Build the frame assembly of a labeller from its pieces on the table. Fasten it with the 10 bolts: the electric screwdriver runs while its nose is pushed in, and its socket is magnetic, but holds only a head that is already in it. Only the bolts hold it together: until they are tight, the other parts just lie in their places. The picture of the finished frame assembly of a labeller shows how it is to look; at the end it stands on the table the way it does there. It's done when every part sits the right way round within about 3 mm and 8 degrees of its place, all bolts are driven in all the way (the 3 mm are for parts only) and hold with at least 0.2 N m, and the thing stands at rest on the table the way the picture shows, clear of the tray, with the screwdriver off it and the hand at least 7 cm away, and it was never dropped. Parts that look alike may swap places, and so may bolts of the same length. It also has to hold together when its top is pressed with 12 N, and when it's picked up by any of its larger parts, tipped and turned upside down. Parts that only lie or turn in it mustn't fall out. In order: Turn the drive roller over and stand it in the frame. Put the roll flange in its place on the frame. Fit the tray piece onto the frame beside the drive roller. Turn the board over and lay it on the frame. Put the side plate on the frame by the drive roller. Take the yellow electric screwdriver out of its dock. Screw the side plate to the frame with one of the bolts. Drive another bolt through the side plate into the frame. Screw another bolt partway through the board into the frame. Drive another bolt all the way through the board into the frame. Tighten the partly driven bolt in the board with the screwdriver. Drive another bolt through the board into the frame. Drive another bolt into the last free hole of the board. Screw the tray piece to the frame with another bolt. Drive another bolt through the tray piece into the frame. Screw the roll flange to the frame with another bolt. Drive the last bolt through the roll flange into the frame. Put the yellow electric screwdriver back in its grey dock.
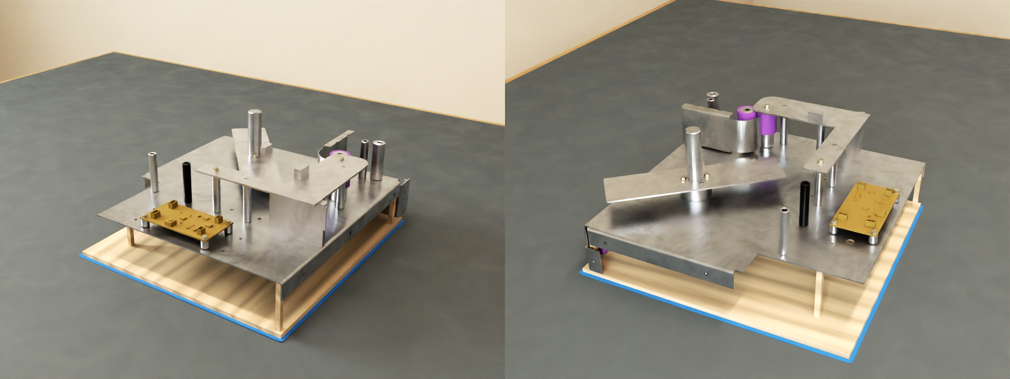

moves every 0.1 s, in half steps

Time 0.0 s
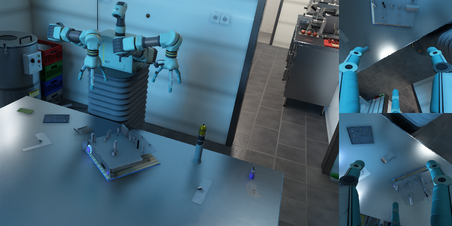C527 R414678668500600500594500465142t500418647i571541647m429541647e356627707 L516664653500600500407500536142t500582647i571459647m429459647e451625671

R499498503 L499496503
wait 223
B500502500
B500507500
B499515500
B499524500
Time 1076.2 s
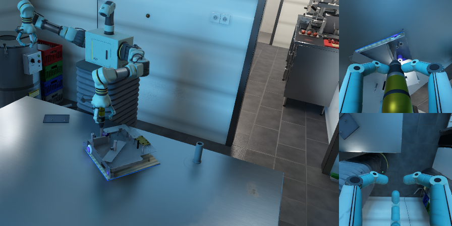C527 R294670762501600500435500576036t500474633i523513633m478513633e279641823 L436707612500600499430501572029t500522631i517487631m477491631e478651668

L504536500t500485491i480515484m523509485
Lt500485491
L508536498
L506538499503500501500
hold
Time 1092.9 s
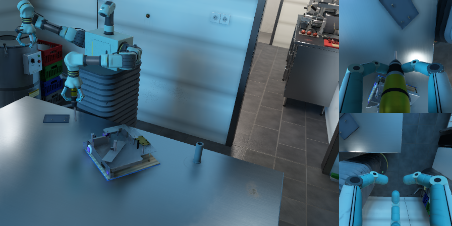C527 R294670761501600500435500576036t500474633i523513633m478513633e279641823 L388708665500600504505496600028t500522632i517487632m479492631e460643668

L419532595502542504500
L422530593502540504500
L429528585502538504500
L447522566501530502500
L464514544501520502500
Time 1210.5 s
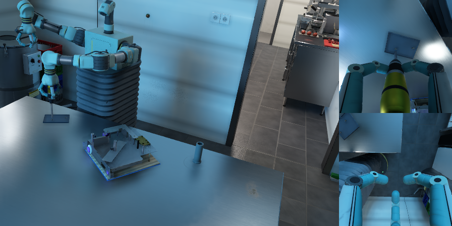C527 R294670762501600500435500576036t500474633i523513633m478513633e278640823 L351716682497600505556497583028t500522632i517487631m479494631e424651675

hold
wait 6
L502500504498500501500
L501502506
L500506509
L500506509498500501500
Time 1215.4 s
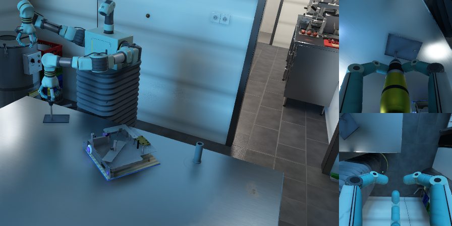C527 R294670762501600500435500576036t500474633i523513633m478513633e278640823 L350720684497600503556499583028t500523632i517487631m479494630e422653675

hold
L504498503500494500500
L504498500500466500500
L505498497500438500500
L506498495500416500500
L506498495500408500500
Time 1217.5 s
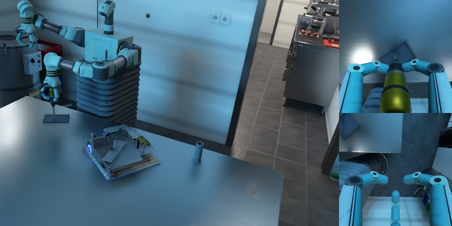C527 R294670761501600500435500576036t500474633i523513633m478513633e279640824 L354720683500600496402500481028t500523633i517487631m479494630e423665674

L506498508500406500500
L506498508500406500500
L505498506500406500500
L504498507500404500500
L502498508500404500500
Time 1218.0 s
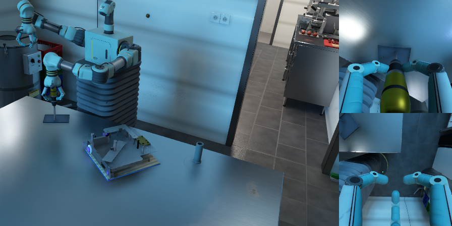C527 R294670762501600500435500576036t500474633i523513633m478513633e278640824 L355720684503600497436500423028t500523632i517487631m479494630e422669675

L502498508500406500500e489506506
L500498509500414500500
L494498510500440500500
L486498516500468500500
L474498523
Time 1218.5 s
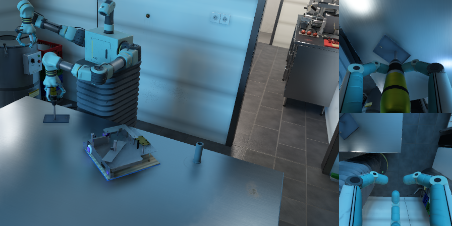C527 R294670762501600500435500576036t500474633i523513633m478513633e278639824 L354720686504600499483499401028t500523632i517487631m479494630e420671676

L466498529
L461498534
L461498534
L461496534
L463496533
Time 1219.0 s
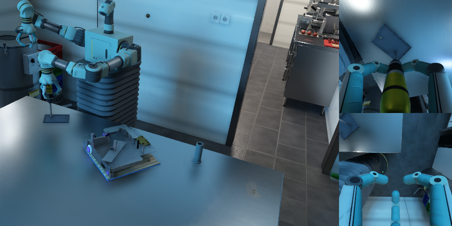C527 R294670762501600500435500576036t500474633i523513633m478513633e278639824 L345720693504600499486499401028t500523632i517487631m479494630e412670681

L468498530
L475498525501506502500
L486498516501526502500
L494498510501550502500
L502498504500566500500
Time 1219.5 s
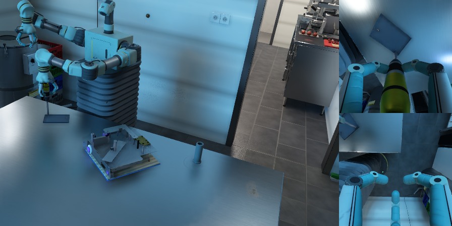C527 R294670762501600500435500576036t500474633i523513633m478513633e278639824 L340720697504600499474500404028t500523632i517487631m479494630e407669685

L504498503500572500500
L504498503500574500500
L504498503501572502500
L500498504501564502500
L496498505500554500500
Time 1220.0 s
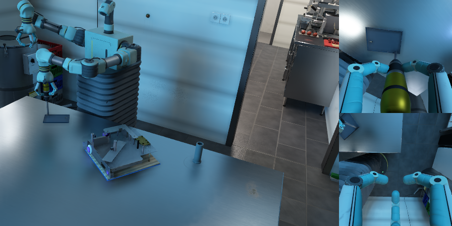C527 R294670762501600500435500576036t500474633i523513633m478513633e278639823 L340720698502600497429500429028t500523632i517487631m479494630e407665684

L492498506500542500500t500485491
L489498506500532500500
L489496506501520502500i479514482
L492496506
hold
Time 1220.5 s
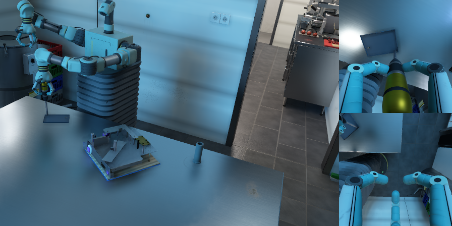C527 R294670762501600500435500576036t500474633i523513633m478513633e278639824 L337720699502600497415500447028t500523633i517487630m479494631e405663685

hold
L503494501
L504492500m522509481
L506488499500504500500
L508482498500510500500
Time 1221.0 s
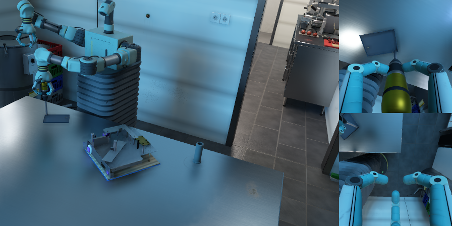C527 R294670761501600500435500576036t500474633i523513633m478513633e278639824 L337720699502600497415500448028t500523633i517487631m479494631e405663685

L510480497500522500500
L512482496501536502500
L514484497501552502500
L519486497501564502500
L522488495500566504500e525494483
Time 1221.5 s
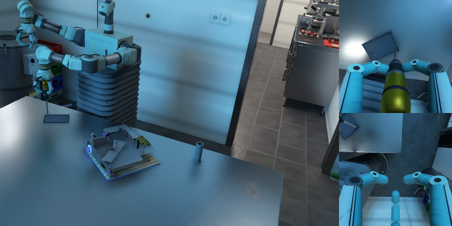C527 R294670762501600500435500576036t500474633i523513633m478513633e278639824 L339717698500600497404499473028t500523633i517487631m479494630e408659683

L530492493498562510500
L546496489500546525500
L566502488503532541500
L584512488507516557500
L593520487509506565500
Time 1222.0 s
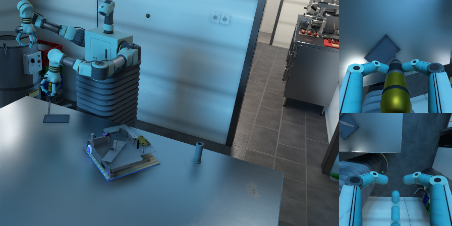C527 R294670762501600500435500576036t500474633i523513633m478513633e278639823 L348718696479598499402479506028t500523633i517487631m479494630e427666673

L595532488509500570500
L592540490510498571500
L588550492510500571500
L584556492512500570500
L575562492511500569500
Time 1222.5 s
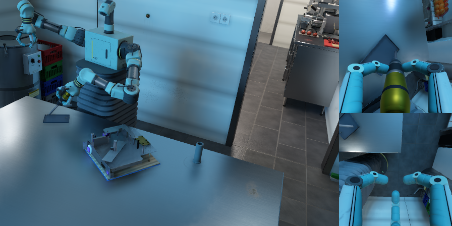C527 R294670762501600500435500576036t500474633i523513633m478513633e278640824 L365727693434575506425434502028t500523632i517487631m479494630e471695674

L564562493508500563500m521509482e664608601
L547550496506498551500
L532536497503498537500
hold
hold
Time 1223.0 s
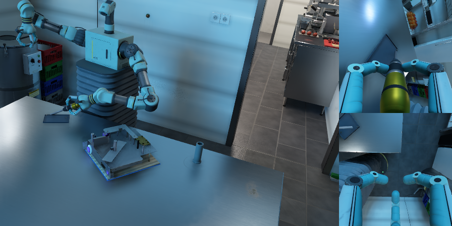C527 R295670762501600500435500576036t500474633i523513633m478513633e278640824 L374736692413549509451413498028t500523632i517487631m479494630e496711690

Li479515482
L501498502
hold
hold
hold
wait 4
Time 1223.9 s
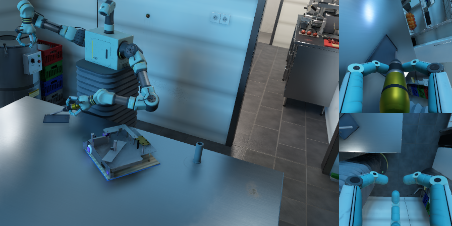C527 R294670761501600500435500576036t500474633i523513633m478513633e278640824 L374737692412547508453412498028t500523632i517487631m479494630e496711690

hold
hold
hold
hold
hold
hold
hold
hold
hold
hold
hold
Lm521510483
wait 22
L502500504
L500506504499500503500
L498510505
L497510506499498503500
L495506507
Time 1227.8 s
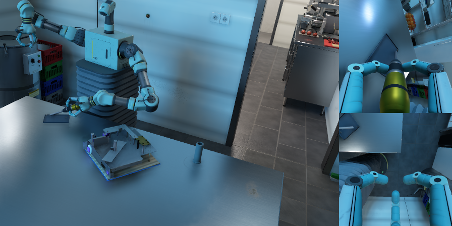C527 R294670761501600500435500576036t500474633i523513633m478513633e278640824 L374738693412546508454411498028t500523632i517487631m479494630e496712691

L495504507
L493502508
L493500508
L495498507
L496496505
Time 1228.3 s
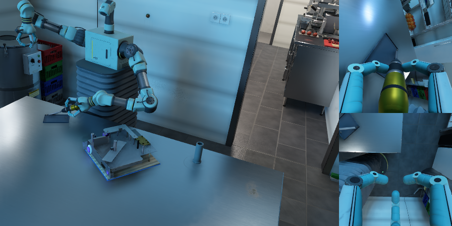C527 R294670761501600500435500576036t500474633i523513633m478513633e278640824 L372739694411546508454411498028t500523632i517487631m479494630e494715692

hold
hold
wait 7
L501498502
L498498501
Li479514481
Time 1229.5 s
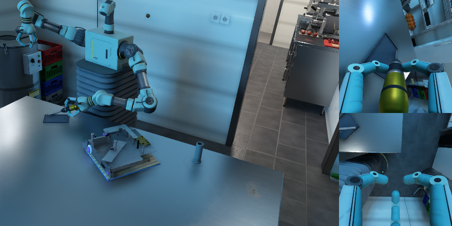C527 R294670761501600500435500576036t500474633i523513633m478513633e278640824 L371739694411546507454411498028t500523632i517487631m479494630e494715692

L496496502
L498496501
L496496500
hold
L496496500
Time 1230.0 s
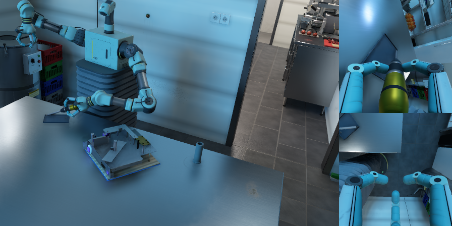C527 R294670761501600500435500576036t500474633i523513633m478513633e278640824 L370739694411546507454411498028t500523632i517487631m479494630e493716692

hold
L497496499
L498496501
L497496499
L496496502
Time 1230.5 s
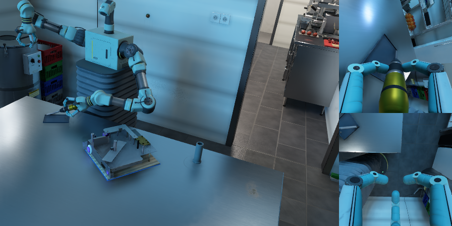C527 R294670761501600500435500576036t500474633i523513633m478513633e278640824 L369739694411546508454411498028t500523632i517487631m479494630e492716692

L496496500
L504496503
Lm521510484
L504498503
hold
Li479515481
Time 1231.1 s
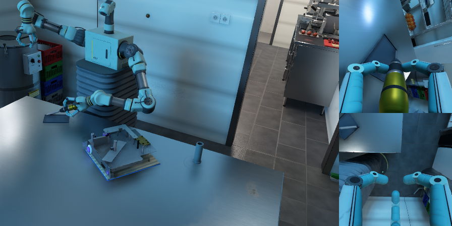C527 R294670761501600500435500576036t500474633i523513633m478513633e278640824 L369739694411546508454411498028t500523632i517487631m479494630e492716692

hold
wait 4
L501496502
L498496501496502500500
L498496501485508501500
L498498501471516504500
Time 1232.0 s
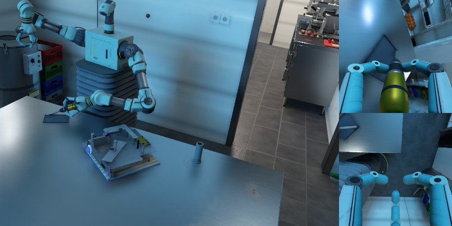C527 R294670761501600500435500576036t500474633i523513633m478513633e278640824 L369739694411546508454411501028t500523632i517487631m479494630e491716691

L499500503463520506500
L499500503458522506500
L499498503458524506500
L499498503455524505500
L498498501455524505500
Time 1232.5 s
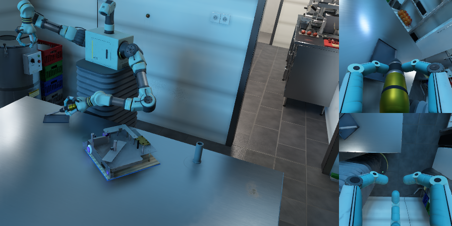C527 R295670761500600500435500576036t500474633i523513633m478513633e278640824 L369739694411544509461414533028t500523632i517487631m479494630e492712688

L501498502456524507500
L501498502458524506500
L499498503458524506500
L498496501455524505500
L498498501455524505500i480515482
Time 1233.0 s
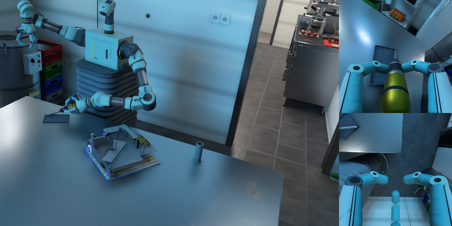C527 R295670761501600500435500576036t500474633i523513633m478513633e278640824 L369740694410543510472428563028t500523632i517487631m479494630e492707685

L499498503456524507500
L499498503458524506500e492470480
L499498503458524506500
L499498503458524506500m521509483
L501496502458522506500
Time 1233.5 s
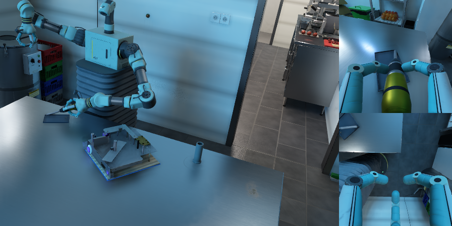C527 R294670761501600500435500576036t500474633i523513633m478513633e278639824 L369740694410543512486448584028t500523633i517487631m479494630e491702682

L501498502458522506500
L502496504458524506500
L501496502455524505500
L501496502457524504500t500484490
L501498502460522505500
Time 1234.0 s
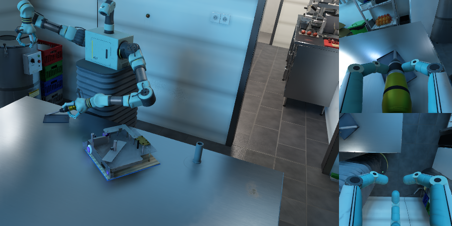C527 R294670761501600500435500576036t500474633i523513633m478513633e278639824 L369740694410542513503477597028t500523633i517487631m479494630e489697679

L504496503473516505500
L506498503
L511496503
L513496502
L514494502
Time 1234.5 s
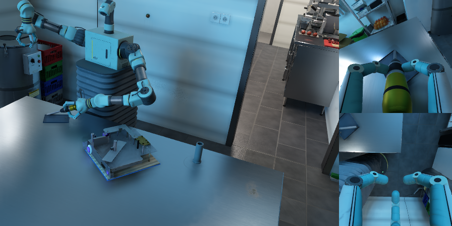C527 R294670761501600500435500576036t500474633i523513633m478513633e278639824 L370740694411542514512491599028t500523633i517487631m479494630e490695678

L514494502
L513490500
L512486501504498498500m522509483
L511482499514492497500e507486496
L512484498528484497500i481515483
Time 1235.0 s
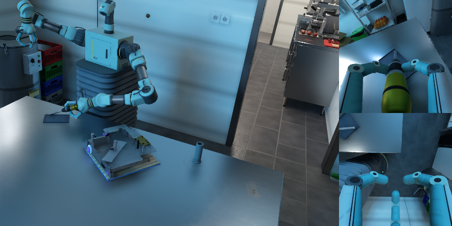C527 R294670761501600500435500576036t500474633i523513633m478513633e278640824 L372738694411543514510489599028t500523633i517487631m479494630e492693678

L513486495542476494500
L515488494551472494500
L511488494546476494500
L510492497537480497500
L506494499521488498500
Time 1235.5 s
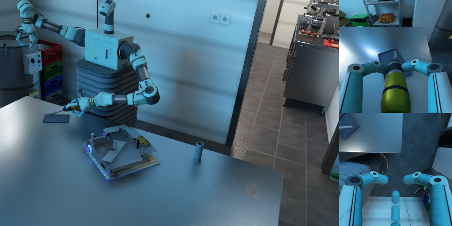C527 R294670761501600500435500576036t500474633i523513633m478513633e278640824 L374736692410542512493459591028t500523633i517487631m479494630e496694680

hold
hold
L501496502
hold
hold
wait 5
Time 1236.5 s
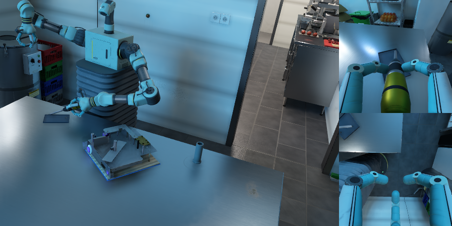C527 R294670761501600500435500576036t500474633i523513633m478513633e278640824 L375736692410542512491455589028t500523633i517487631m479494630e496695681

hold
hold
hold
hold
hold
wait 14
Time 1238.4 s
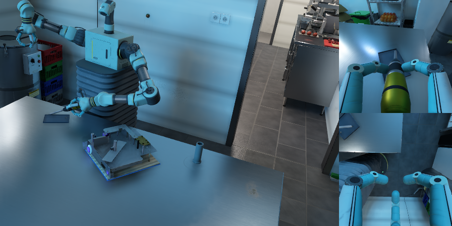C527 R294670761501600500435500576036t500474633i523513633m478513633e278640824 L375736692410542512491455589028t500523633i517487631m479494630e496695681

hold
hold
hold
Lm522509483
hold
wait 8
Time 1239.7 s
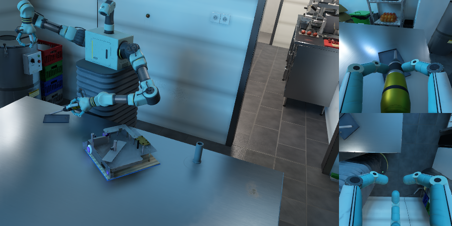C527 R294670761501600500435500576036t500474633i523513633m478513633e278640824 L375736692410542512491455589028t500523633i517487631m479494630e496695681

hold
hold
Li481515484
hold
hold
Li481515483
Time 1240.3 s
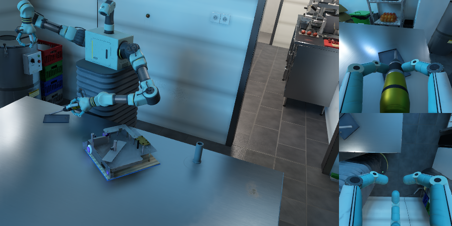C527 R294670761501600500435500576036t500474633i523513633m478513633e278640824 L375736692410542512491455589028t500523633i518488631m480494630e496695681

hold
L499490503500500496500
L493474504498500488500
L487454505496500480500e469462471
L484440504497500477500
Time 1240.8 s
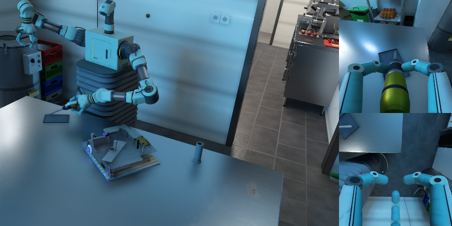C527 R295670761501600500435500576036t500474633i523513633m478513633e278640824 L373732692414549511487457589028t500523633i518488631m480494630e494693679

L487442505496500480500
L493460504497500486500t500484489
hold
hold
hold
hold
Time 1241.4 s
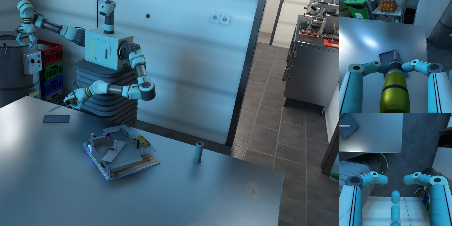C527 R294670761501600500435500576036t500474633i523513633m478513633e278640824 L372727692418556511484459590028t500523633i518488631m480494630e489686675

hold
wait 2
Lm521510483 B500501497
Li480514483 B499506487
B498513471
B498520454
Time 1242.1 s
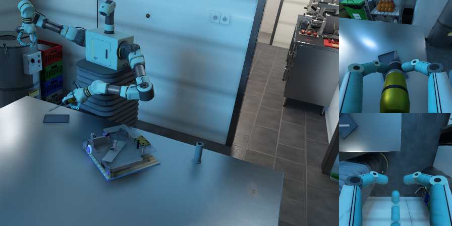C527 R295670766501600500438500579036t500474633i523513633m478513633e282640828 L370727693418556514487460591028t500523633i518488631m479494630e487686671

B497526441
B497530433
B497531430
B498530432
B497526440
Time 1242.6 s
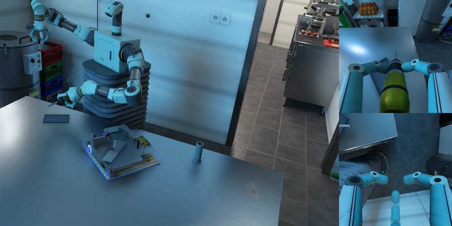C527 R306669788500600500458500591036t500474633i523513633m478513633e307640852 L362727700424556532509459591028t500523633i517488631m479494630e470686652

B498520453
B498513469
B499506486
hold
hold
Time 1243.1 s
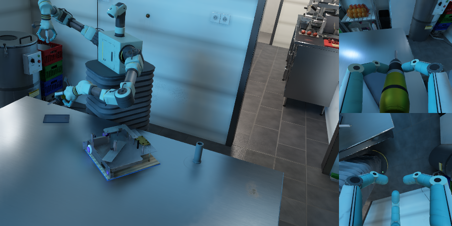C527 R312670797500600500467500594036t500474633i523513633m478513633e319640861 L359727704427556540518459590028t500523632i517488631m479494630e461686645

hold
hold
hold
hold
hold
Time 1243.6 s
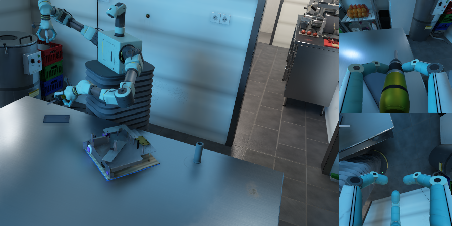C527 R311670797501600500467500594036t500474633i523513633m478513633e319640861 L358727704427556540518459590028t500523632i517488631m479494630e462686645

hold
hold
hold
hold
hold
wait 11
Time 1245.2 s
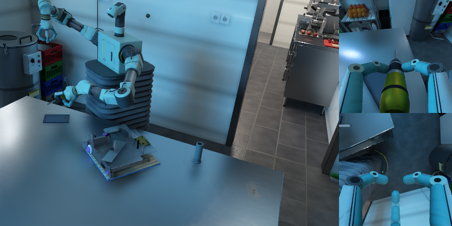C527 R311670797501600500467500594036t500474633i523513633m478513633e319640860 L358727704427556540518459590028t500523632i517488631m479494630e462686645

hold
hold
hold
hold
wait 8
Lm521511483
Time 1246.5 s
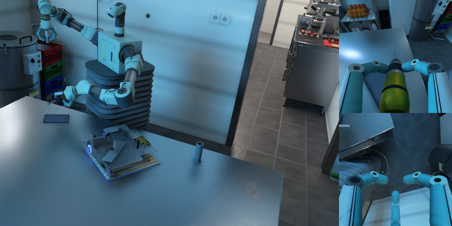C527 R311670797501600500467500594036t500474633i523513633m478513633e319640860 L358727704427556540518459590028t500523632i517488631m479494630e462686645

hold
hold
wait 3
Li480513483
hold
hold
